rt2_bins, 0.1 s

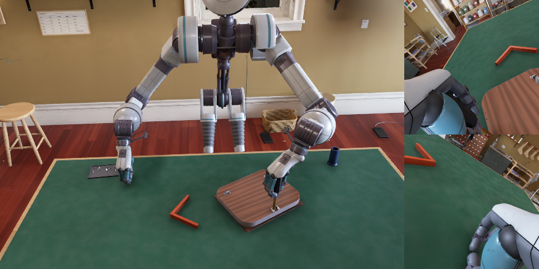R 542 -491 760, 3 2 -100, 99 -10 3, 0, tips 24 45 132, 28 70 135, 9 56 79. L 813 139 917, 0 0 -100, -59 81 0, 22, tips 22 -36 153, 34 -78 154, 9 -80 155. Base. Camera 1793 -144 1795, -85 0 -53, 2 100 -3

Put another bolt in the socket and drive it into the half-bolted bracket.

0 128 128 128 128 128 128 250 128 128 128 128 128 128 128 127 130 128 128 128 128 128 128 239 128 128 128 128 128 128 128 128 128 128 128 128
